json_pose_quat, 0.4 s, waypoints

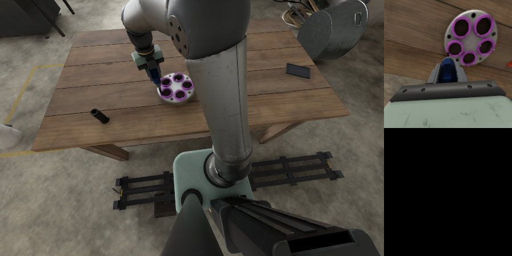R 472 252 180, -1 -1 -100, 34 -94 1, 33. Base. Camera -9 142 631, 40 -5 -91, -13 -99 0
{"arm": {"position": [0.472, 0.252, 0.180], "rotation": [0.007, 0.985, 0.174, -0.005], "gripper": 0.033}, "base": [0.000, 0.000, 0.000]}

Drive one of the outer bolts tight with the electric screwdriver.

{"arm": {"position": [0.474, 0.254, 0.181], "rotation": [0.004, 0.985, 0.174, -0.003], "gripper": 0.023}}
